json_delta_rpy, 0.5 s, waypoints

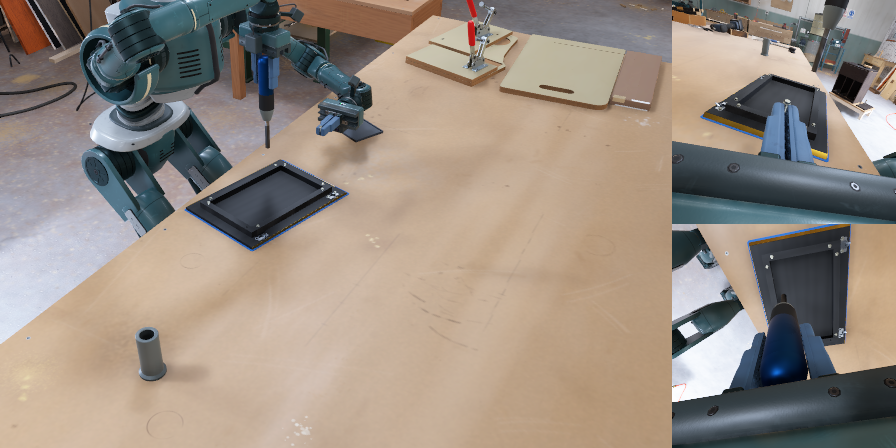R 368 -94 277, 0 -2 -100, 99 -17 0, 35. L 421 70 92, 1 -100 -2, -100 -1 0, 2. Base. Camera 1247 -1395 991, -39 72 -58, 88 48 2

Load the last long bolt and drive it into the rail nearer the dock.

{"right": {"position": {"x": 31.4, "y": 108.7, "z": 20.0}, "rotation": {"roll": 0.9, "pitch": -0.1, "yaw": -0.1}, "grip": 0.00}, "left": {"position": {"x": -0.2, "y": -0.1, "z": 0.1}, "rotation": {"roll": -0.1, "pitch": 0.1, "yaw": -0.1}, "grip": 0.04}, "base": {"forward": 0.0, "left": -0.1, "turn_left": 0.0}}
